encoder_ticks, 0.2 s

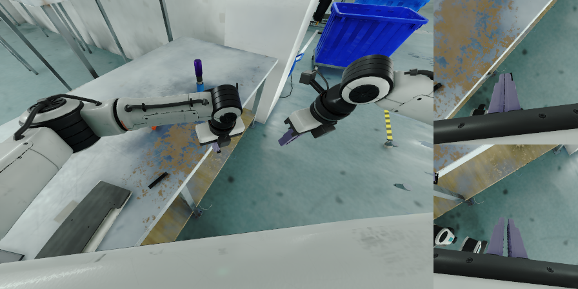R joints 70 69 -68 129 77 -86 44, 412 -265 148, 25 7 -97, 24 -97 0, 8. L joints 79 5 -88 93 64 -94 101, 450 -37 89, 26 6 -97, 23 -97 0, 0. Torso joints 333. Base. Head -6 54. Camera 143 -8 532, 58 -6 -81, -10 -99 0
2849,2835,1275,3514,2919,1067,2550,8,2944,2104,1041,3111,2773,979,3195,0,333,0,0,2048,1980,2662

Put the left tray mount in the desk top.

2850,2826,1275,3509,2918,1065,2546,9,2944,2106,1040,3115,2773,973,3199,0,333,0,0,2132,1979,2662
